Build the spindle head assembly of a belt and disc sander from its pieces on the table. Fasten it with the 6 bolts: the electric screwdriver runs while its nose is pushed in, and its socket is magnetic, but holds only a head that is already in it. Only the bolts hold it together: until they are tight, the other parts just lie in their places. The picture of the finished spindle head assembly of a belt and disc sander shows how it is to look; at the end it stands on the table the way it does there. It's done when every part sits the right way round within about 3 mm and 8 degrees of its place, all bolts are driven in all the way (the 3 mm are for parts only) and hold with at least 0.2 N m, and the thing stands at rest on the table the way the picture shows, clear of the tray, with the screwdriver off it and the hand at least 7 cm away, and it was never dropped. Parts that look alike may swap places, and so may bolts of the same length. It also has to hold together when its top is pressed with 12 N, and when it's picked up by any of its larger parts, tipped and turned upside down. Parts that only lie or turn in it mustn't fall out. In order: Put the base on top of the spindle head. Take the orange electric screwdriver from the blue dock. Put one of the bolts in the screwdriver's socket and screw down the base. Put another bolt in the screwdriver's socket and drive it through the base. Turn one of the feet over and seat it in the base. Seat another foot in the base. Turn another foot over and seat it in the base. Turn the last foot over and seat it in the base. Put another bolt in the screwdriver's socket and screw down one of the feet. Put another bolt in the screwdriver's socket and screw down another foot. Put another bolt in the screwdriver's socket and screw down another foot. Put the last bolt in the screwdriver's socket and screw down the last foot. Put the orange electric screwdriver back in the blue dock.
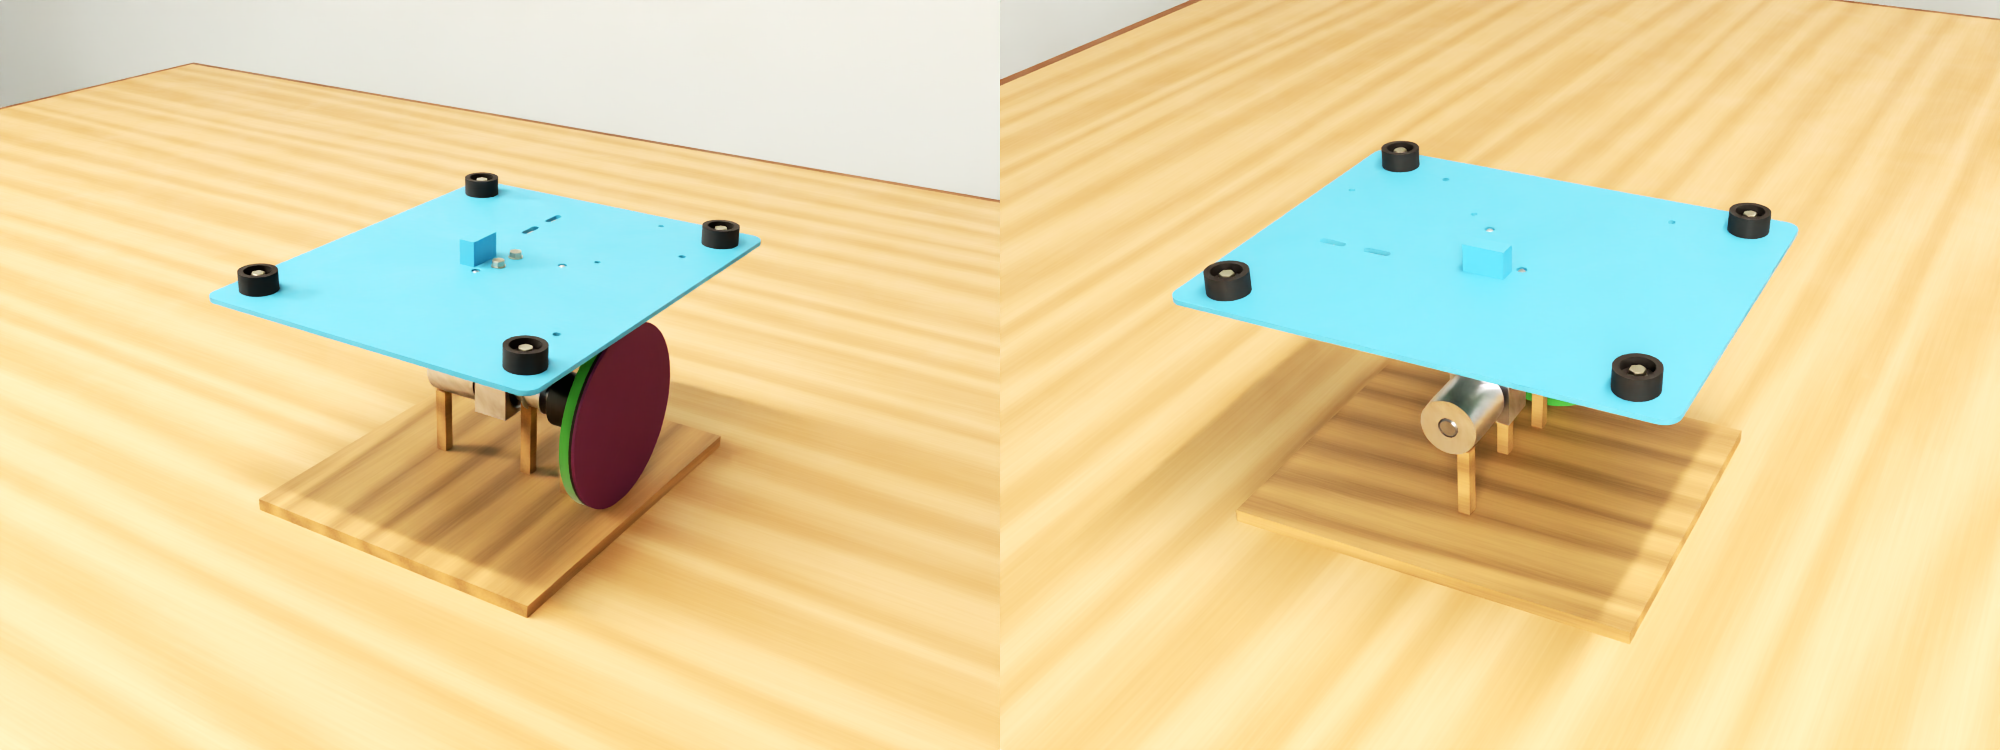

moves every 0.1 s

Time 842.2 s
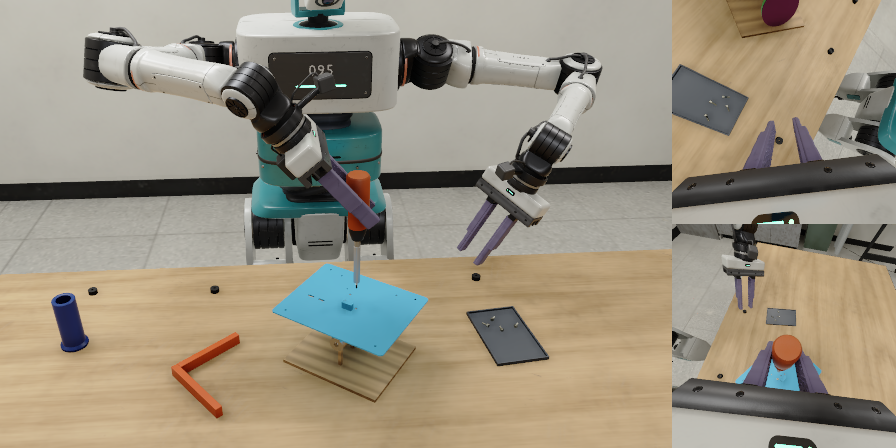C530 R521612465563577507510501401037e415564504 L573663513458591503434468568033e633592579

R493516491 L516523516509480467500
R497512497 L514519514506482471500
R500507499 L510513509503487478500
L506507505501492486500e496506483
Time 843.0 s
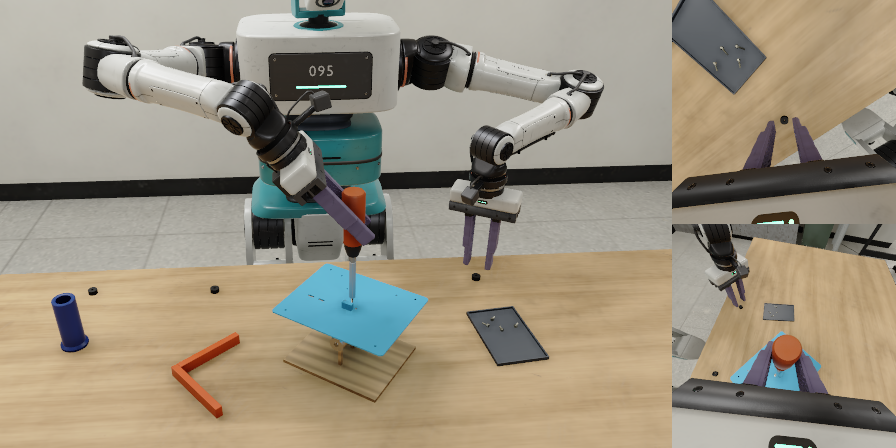C530 R520618462563577506508501400037e414567504 L579672520504600507409501542033e630598568

L500500500
hold
hold
hold
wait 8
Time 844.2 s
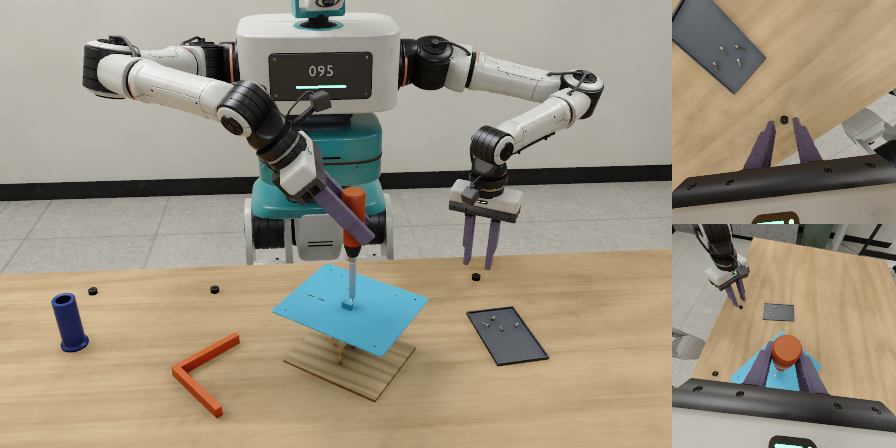C530 R519618462563577506508501400037e414567504 L579672520504600507409501542033e630598568

hold
hold
hold
hold
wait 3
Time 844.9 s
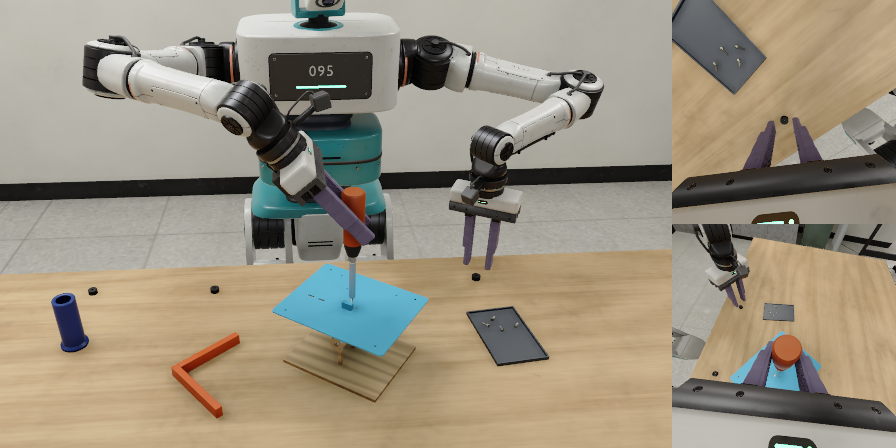C530 R519618462563577506508501400037e414567504 L579672520504600507409501542033e630598568

hold
hold
hold
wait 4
L500503500
